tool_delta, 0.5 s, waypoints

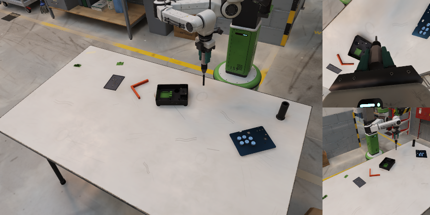R 156 809 1095, 1 100 0, 62 -1 -79, 33. Base. Camera 1897, -7 73 68, 100 9 0

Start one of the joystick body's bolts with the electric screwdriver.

R462392532501500500467
